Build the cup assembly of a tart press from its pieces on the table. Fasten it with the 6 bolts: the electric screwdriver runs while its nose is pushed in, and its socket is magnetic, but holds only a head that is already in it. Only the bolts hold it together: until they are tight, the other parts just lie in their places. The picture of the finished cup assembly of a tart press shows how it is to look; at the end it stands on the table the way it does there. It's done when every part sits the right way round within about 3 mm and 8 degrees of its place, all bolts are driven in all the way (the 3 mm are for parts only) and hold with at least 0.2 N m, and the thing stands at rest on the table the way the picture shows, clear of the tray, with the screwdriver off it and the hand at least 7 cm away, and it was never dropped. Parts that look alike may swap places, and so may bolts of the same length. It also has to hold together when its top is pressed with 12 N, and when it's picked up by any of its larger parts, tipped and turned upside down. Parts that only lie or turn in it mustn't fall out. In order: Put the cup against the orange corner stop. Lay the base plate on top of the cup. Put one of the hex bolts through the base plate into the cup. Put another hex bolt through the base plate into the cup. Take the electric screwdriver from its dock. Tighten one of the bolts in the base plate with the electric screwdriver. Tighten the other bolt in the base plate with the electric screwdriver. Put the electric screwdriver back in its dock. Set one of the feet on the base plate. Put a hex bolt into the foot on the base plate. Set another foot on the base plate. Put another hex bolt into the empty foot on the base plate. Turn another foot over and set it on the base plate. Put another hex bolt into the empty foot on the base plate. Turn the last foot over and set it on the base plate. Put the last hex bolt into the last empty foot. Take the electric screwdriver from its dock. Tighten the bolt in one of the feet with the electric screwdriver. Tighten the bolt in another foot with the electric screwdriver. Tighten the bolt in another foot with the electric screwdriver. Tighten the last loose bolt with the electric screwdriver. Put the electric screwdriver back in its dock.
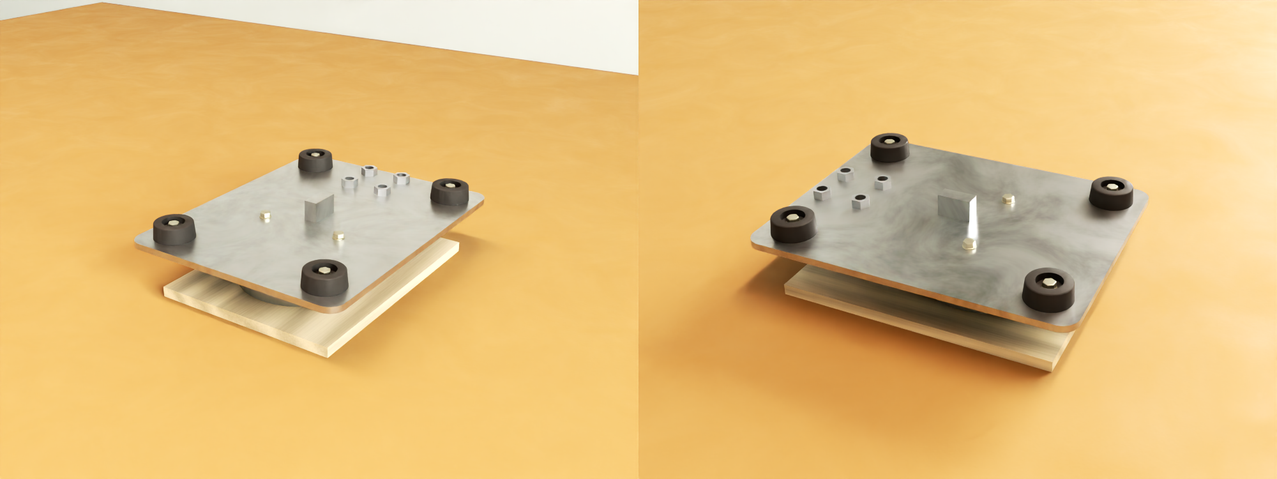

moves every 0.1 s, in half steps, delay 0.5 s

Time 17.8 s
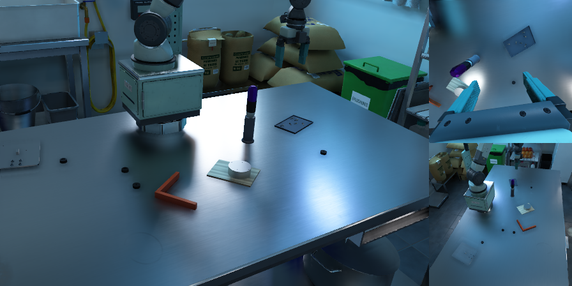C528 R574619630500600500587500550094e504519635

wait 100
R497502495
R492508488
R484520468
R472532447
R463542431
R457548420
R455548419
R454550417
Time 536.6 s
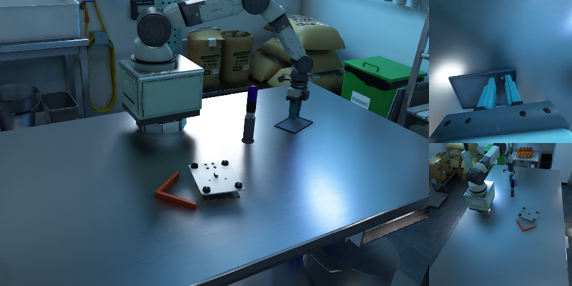C528 R593686668500600499559500580022e539568656

R500504500
R500504500
R500504500
R500500500
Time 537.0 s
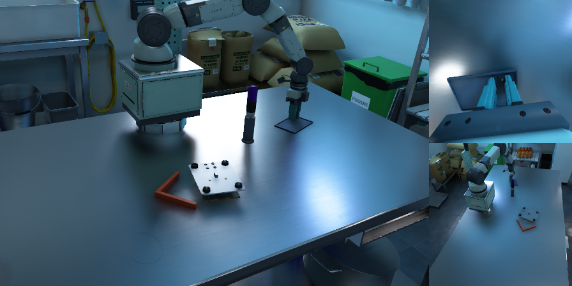C528 R593688668500600499559500580022e539569656

hold
hold
hold
hold
hold
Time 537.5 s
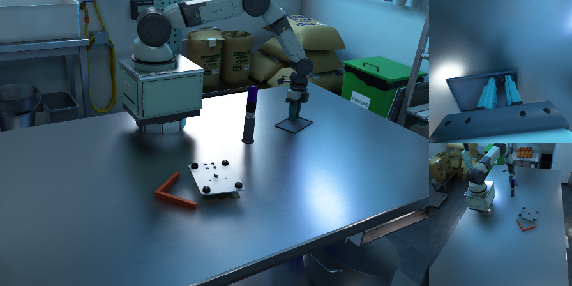C528 R593688668500600499559500580022e539569656

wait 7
R500500500500500500496
hold
hold
R500500500500498500496
hold
R500500500500500500496
hold
R500500500500500500497
hold
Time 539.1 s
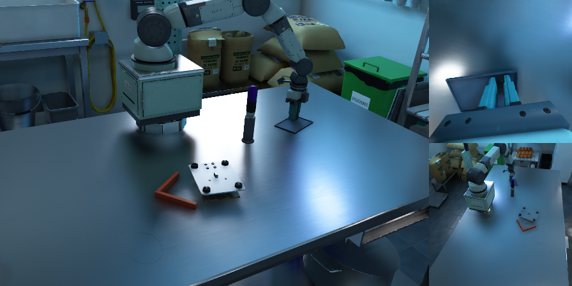C528 R593688668500600499559500580018e539569656

R500500500500500500497
hold
hold
R500500500500500500505
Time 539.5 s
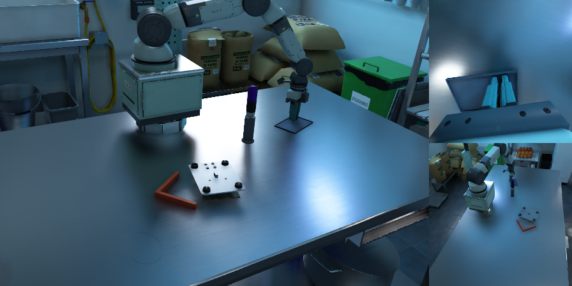C528 R593688668500600499559500581010e539569656

hold
hold
hold
hold
hold
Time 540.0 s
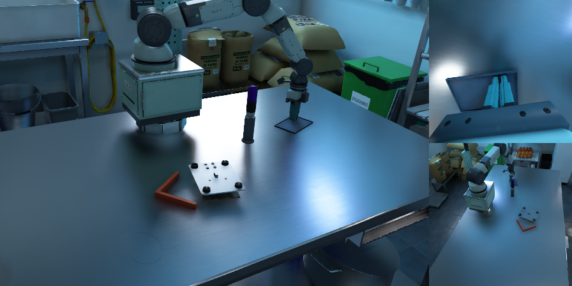C528 R593688668500600499559500581005e539569656

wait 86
R500496500
R500492498
R503488496
R504490491
R509496486
R512502480
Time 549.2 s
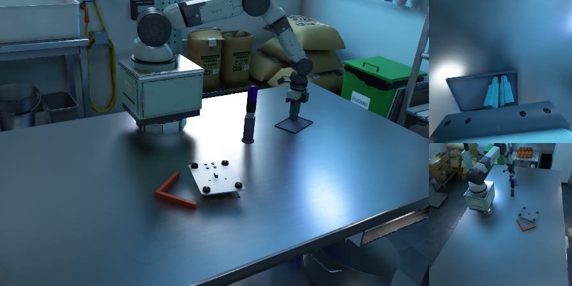C528 R593688668500600499559500581006e539569656

R507504487
R503502495
hold
hold
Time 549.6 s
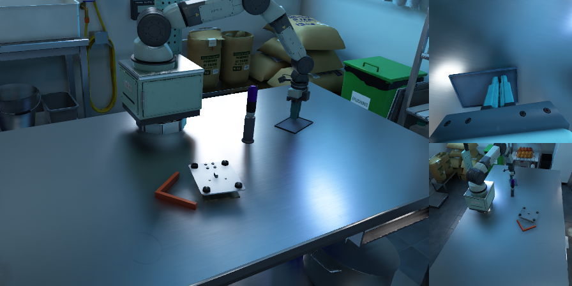C528 R593686666500600499559500581006e539568655

hold
hold
hold
hold
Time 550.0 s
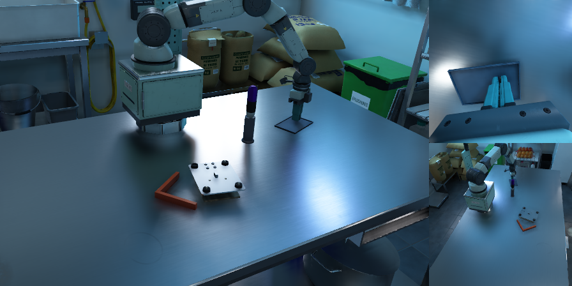C528 R595687664500600499559500581006e539569654

R500502500
R500504500
R500504500
R500504500
R500504500
R500504500
R500504500
R500506500
R500506500
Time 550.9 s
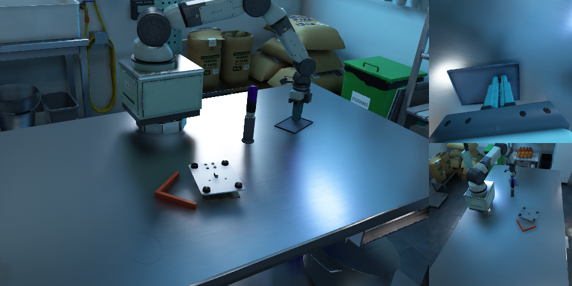C528 R595687664500600499559500581006e539570654

R500500500
hold
hold
hold
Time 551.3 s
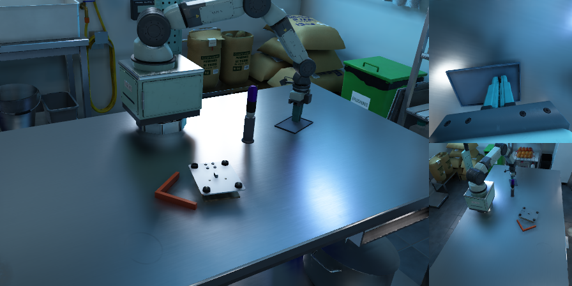C528 R595688664500600499559500581006e540570654

hold
hold
hold
R500500500500500500514
R500500500500500500509
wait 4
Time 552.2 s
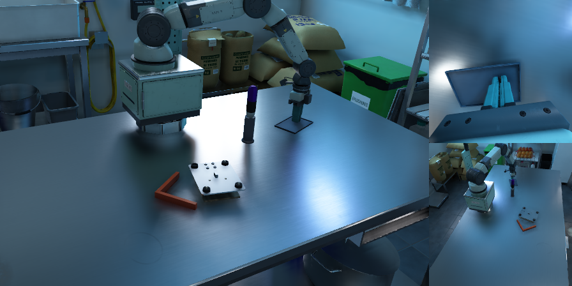C528 R595688664500600499559500581006e540570654

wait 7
R500498500
R500492500
R500488500
R500486500
R500488500500496500500
R500494500500490500500
